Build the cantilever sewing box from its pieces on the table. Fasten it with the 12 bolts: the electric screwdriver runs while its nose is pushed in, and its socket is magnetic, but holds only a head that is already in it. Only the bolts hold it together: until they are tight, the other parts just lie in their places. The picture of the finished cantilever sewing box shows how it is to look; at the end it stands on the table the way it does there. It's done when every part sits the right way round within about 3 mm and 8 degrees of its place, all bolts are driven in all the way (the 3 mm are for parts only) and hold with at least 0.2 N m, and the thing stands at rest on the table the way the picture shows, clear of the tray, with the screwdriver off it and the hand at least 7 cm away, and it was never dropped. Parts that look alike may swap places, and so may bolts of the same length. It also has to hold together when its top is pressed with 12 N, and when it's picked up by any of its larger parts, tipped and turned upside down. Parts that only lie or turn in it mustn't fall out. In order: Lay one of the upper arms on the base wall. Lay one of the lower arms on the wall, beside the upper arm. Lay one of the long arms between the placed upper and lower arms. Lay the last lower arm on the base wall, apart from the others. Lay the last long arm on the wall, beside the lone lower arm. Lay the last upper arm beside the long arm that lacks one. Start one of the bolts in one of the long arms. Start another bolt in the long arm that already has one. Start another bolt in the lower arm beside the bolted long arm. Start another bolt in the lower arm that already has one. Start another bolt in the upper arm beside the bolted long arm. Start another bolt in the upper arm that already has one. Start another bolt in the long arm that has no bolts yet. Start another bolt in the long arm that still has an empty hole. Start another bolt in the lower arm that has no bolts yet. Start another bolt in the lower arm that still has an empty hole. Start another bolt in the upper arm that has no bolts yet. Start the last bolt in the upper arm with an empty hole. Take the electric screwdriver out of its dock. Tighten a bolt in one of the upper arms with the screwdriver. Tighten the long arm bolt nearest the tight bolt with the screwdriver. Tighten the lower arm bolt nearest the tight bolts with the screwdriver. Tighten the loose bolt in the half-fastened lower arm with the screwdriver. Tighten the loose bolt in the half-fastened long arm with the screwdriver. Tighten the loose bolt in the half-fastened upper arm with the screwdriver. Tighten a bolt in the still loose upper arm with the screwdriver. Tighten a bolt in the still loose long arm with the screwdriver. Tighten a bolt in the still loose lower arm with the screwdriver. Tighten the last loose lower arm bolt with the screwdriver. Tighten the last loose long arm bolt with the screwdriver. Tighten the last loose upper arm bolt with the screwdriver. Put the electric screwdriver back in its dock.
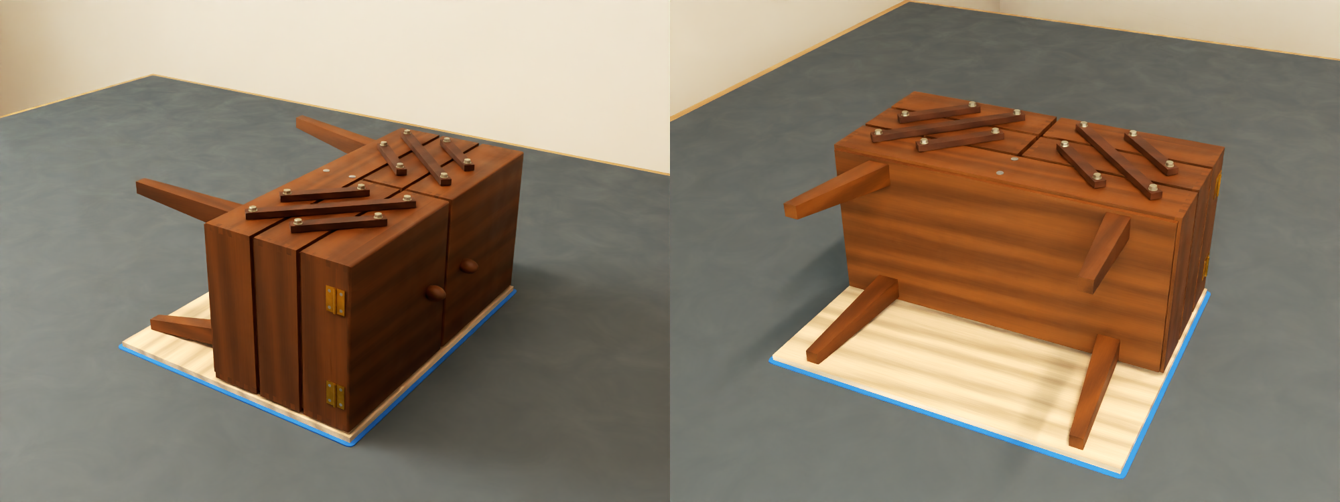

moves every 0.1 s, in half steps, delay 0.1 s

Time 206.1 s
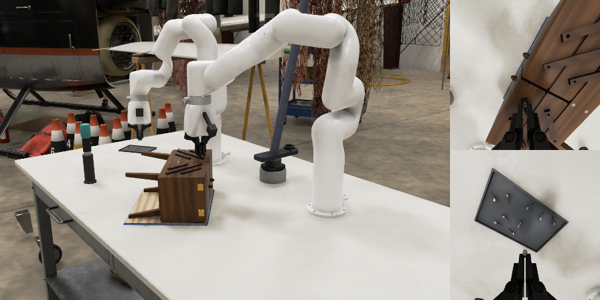C516 R404644803500598478598504521002e472521767 L481618651499600500406499465005e577520622

L514506499501616498500
L514506496501614498500
L512506494498614499500
L508504496498580499500
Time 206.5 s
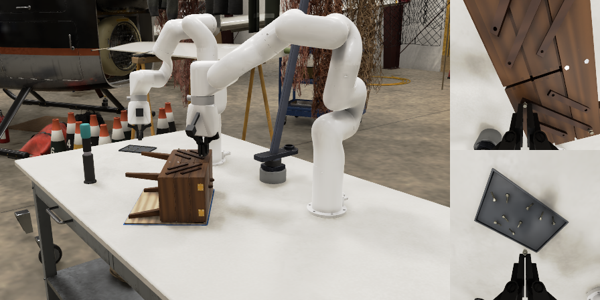C516 R404644803500598478598504521002e472521767 L483618650499600501411499546005e579520620

L503500497498544499500
L501498498500516497500
L500496500
L500496500500502500500
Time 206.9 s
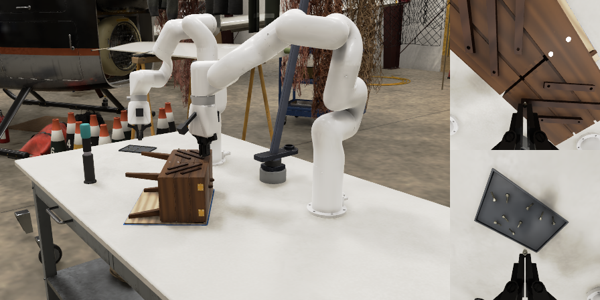C516 R404644803500598478598504521002e472521767 L484618650500600500428500570005e579520619

hold
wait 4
L501500498
L501504498500506500500
L504504498500526500500
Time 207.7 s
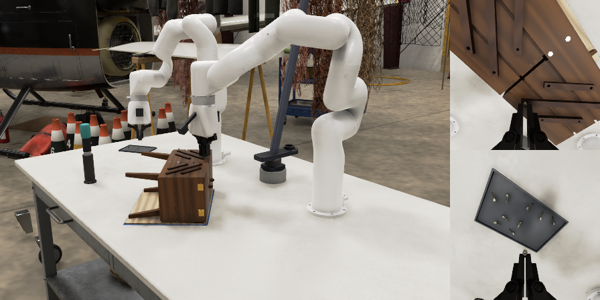C516 R404644803500598478598504521002e472521767 L484618650500600500429500570005e580520619

L505504497500548500500e500502487
L504504495500556500500
L504504495498558499500
L504502495498558499500
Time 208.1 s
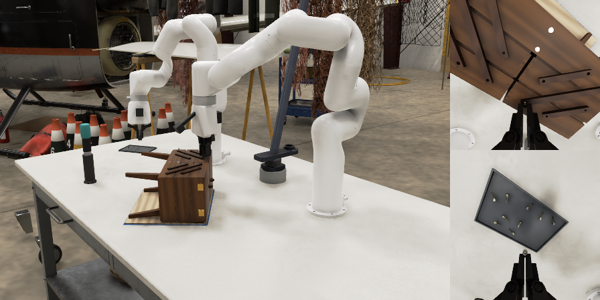C516 R404644803500598478598504521002e472521767 L484618649499600501451499587005e580521617

L503502497500550500514
L501502498500530500506
hold
hold
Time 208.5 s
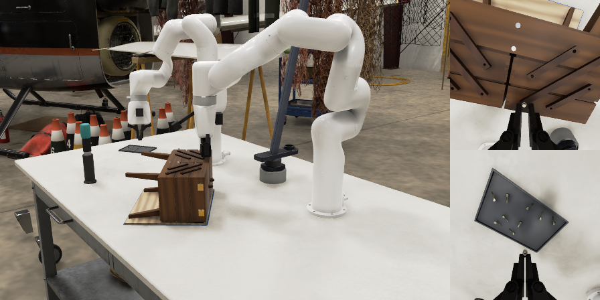C516 R404644803500598478598504521002e472521767 L485618648499600500483500599012e580521616

hold
hold
hold
hold
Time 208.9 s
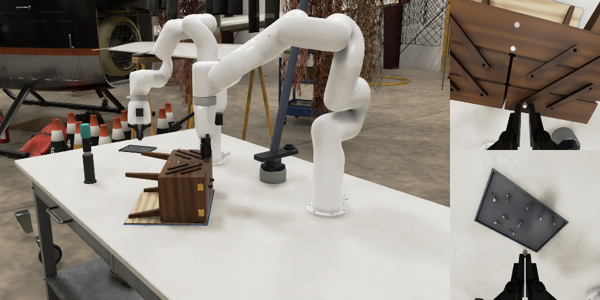C516 R404644803500598478598504521002e472521767 L485618648499600500483500599012e580521616

hold
hold
hold
hold
